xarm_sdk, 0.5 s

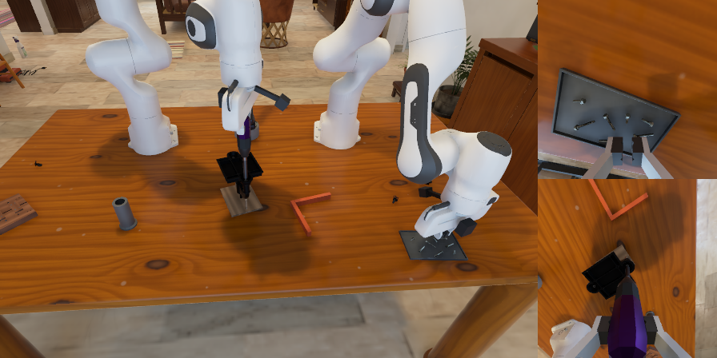R 444 -6 295, 0 0 -100, 96 -26 0, 32. L 596 505 43, -1 -2 -100, -31 95 -2, 9. Camera 1118 3 669, -78 6 -63, 7 100 1
right.set_servo_cartesian([443.7, -5.8, 295.0, -180.0, 0.1, 74.7])
right.set_gripper_position(342)
left.set_servo_cartesian([596.3, 505.5, 43.2, -179.1, -0.7, -162.0])
left.set_gripper_position(97)

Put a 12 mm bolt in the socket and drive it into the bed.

right.set_servo_cartesian([443.7, -5.8, 296.0, -180.0, 0.2, 74.7])
right.set_gripper_position(252)
left.set_servo_cartesian([596.6, 505.7, 33.8, -179.9, 0.0, -162.0])
left.set_gripper_position(102)
